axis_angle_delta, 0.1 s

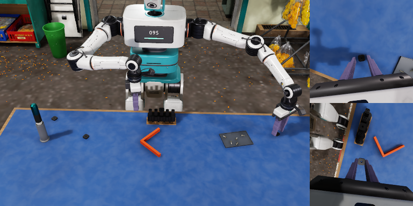R 412 -80 136, -1 0 -100, 98 18 -1, 27. L 441 659 23, 0 1 -100, 58 -82 -1, 44. Base. Camera 1529 54 1082, -77 -2 -64, -4 100 1

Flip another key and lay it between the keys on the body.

right position: -1.0 4.9 0.1; rotation: 0.20 0.01 -0.98 2.5; gripper: 0.0
left position: 0.0 0.0 0.0
base: 0.0 0.0 0.0
